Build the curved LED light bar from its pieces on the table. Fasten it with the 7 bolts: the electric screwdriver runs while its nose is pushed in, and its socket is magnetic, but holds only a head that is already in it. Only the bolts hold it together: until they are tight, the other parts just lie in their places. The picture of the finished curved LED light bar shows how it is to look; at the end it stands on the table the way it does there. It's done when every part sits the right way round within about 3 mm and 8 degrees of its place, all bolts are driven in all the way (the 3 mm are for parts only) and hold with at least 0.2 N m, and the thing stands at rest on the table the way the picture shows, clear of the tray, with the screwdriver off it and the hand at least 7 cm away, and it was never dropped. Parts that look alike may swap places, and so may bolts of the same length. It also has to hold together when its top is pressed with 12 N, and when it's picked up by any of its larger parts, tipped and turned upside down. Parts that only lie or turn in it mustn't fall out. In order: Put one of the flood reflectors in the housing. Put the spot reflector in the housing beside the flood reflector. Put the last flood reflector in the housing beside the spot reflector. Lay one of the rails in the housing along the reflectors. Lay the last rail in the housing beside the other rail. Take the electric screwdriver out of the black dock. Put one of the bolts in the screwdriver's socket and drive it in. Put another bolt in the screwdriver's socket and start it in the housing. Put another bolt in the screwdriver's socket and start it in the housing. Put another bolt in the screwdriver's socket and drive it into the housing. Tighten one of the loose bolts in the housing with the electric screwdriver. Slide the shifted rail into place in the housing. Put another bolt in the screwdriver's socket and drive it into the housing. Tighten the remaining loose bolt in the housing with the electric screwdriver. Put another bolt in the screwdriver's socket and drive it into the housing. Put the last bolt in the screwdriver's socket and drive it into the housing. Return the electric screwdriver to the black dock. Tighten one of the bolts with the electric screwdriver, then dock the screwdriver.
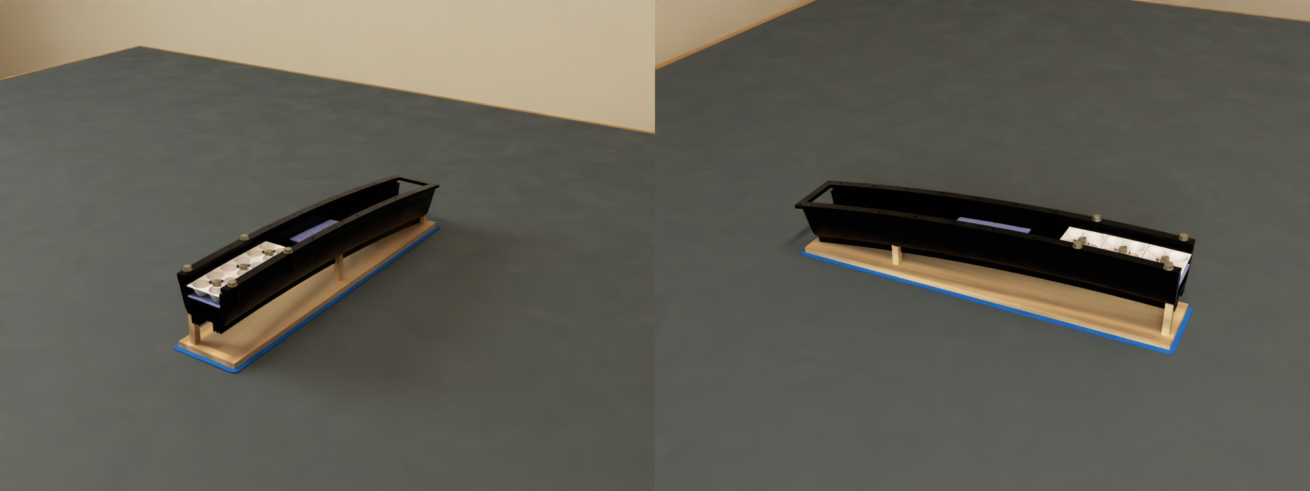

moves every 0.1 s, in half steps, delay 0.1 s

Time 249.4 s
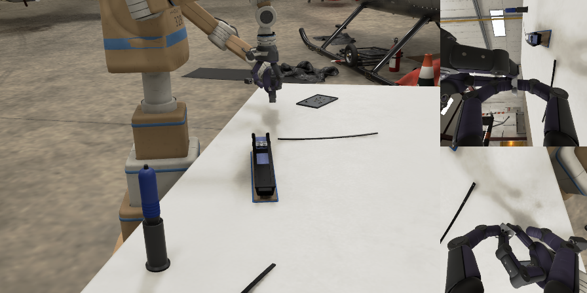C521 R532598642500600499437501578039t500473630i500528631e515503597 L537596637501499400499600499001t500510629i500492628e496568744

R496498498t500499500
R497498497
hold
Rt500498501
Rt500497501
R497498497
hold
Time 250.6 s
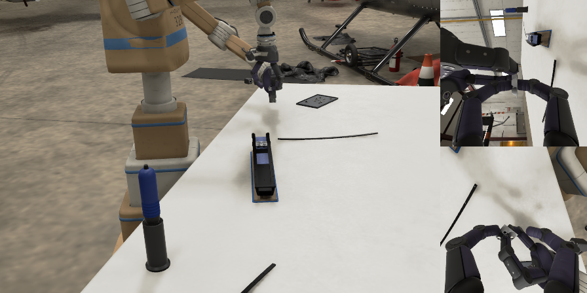C521 R532598640500600499437501578042t500470630i500528631e515503596 L537596637501499400499600499001t500510629i500492628e496568744

hold
hold
hold
hold
hold
hold
hold
hold
hold
hold
hold
hold
hold
hold
hold
hold
hold
hold
hold
hold
hold
hold
Li500511492
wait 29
Lt500496500
hold
hold
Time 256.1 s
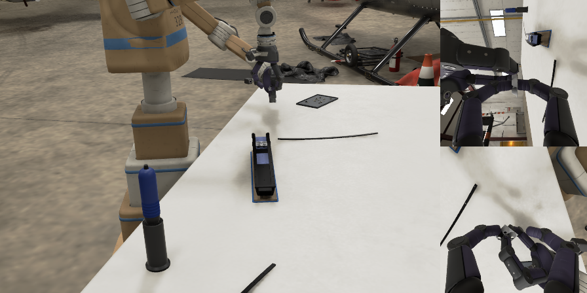C521 R532598640500600499437501578040t500471631i500528631e515503595 L537596637501499400499600499001t500510629i500492628e496568744

hold
Lt500497499
Rt500500499
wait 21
R498498499
R498498495
R497496488
R496494476 Lt500497500
R492486464
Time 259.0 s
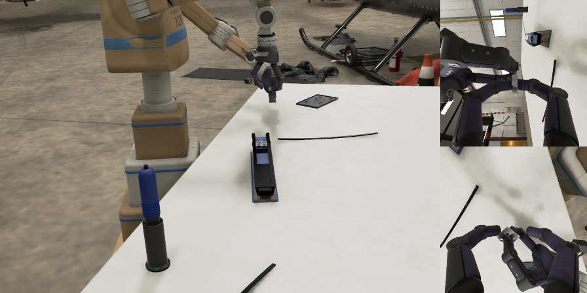C521 R532598639500600499437501578040t500471630i500528631e515503594 L537596637501499400499600499001t500510629i500492628e496568744

R484474449
R481460445
R483448446
R489440451e471458456
R490436454
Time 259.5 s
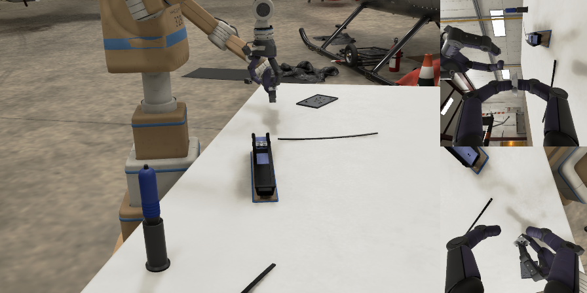C521 R528589626501600499437501578040t500471630i500528631e511498582 L537596637501499400499600499001t500510629i500492628e496568744

R490436458e467456465
R491440461e467452472
R492448465
R494460475
R496476485
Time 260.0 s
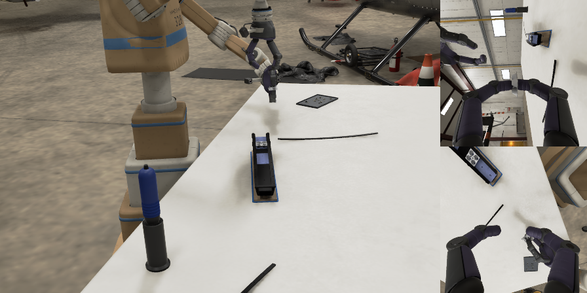C521 R527575615501600499437501578040t500471630i500528631e502487572 L537596637501499400499600499001t500510629i500492628e496568744

R498488495
R497494501
hold
hold
hold
R497498501
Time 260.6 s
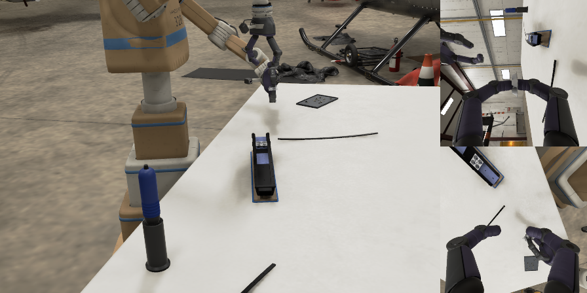C521 R527573614500600499437501578040t500471630i500528631e500485570 L537596637501499400499600499001t500510629i500492628e496568744

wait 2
Li500509493
Lt500498500i500508495
Li500507495
Lt500499500i500506496
Li500505496
Li500505497
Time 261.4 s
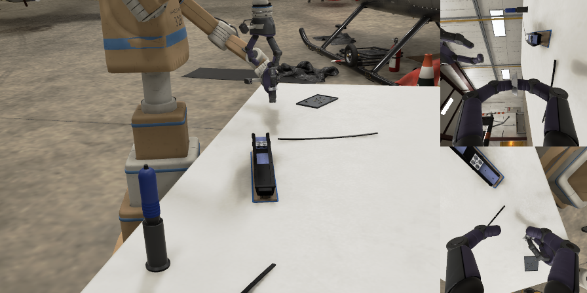C521 R527573614500600499437501578040t500471630i500528631e500485570 L537596637501500400499600500002t500510629i500492629e496568744

hold
Li500504498
hold
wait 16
Lt500497498
Li500503498
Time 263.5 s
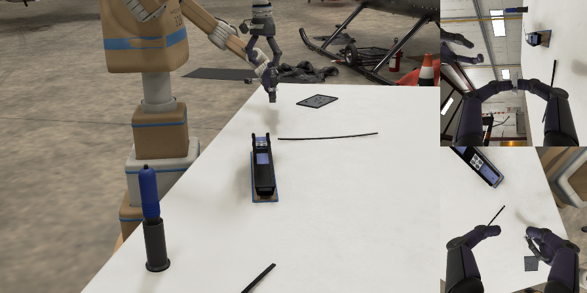C521 R527573614500600499437501578040t500471630i500528631e500485570 L537596637501500400499600499002t500511630i500492628e496568744

hold
Lt500498499i500504498
hold
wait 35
R497482501 L498496505502500495500
R497454501e481464507 L498496510506500487500
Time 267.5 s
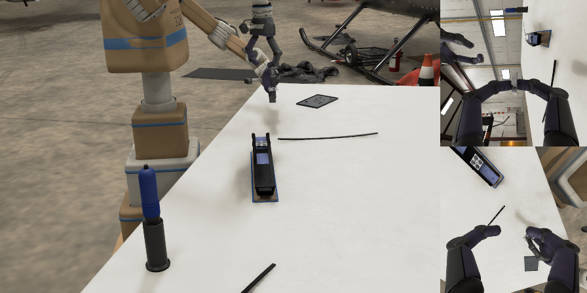C521 R527573614500600499437501578040t500471630i500528631e500485570 L537596637501500400499600499002t500510630i500491628e496568744

R497448503502500501500e475456511 L499494522510502474500
R497468503 L501494536517504457500
L504494544523508445500
L507490547524512436500
L506490549525514435500
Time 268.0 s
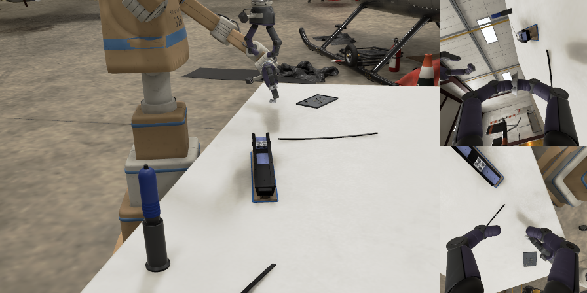C521 R527565614500600500437500577040t500471630i500528631e496479571 L537596643500511401528595511002t500510630i500491628e500564752

L506490549524516436500
L506490551524520436500
L506490551526524437500
L506490551525526439500e524426524
L505492548525530441500
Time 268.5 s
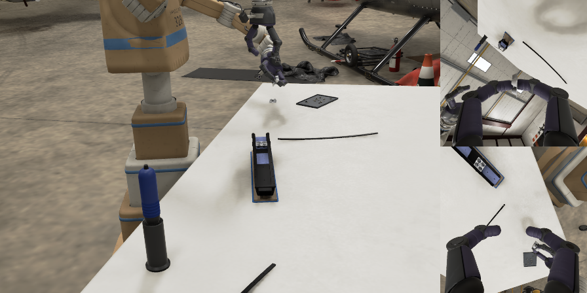C521 R527565614500600500437500578040t500471630i500528631e496479571 L540595656498534406577560520002t500510630i500491628e506549764

L505492548525532441500
R497498501 L502492549524534443500
L504490550526538444500
L506492549524540447500
L507492547524542447500
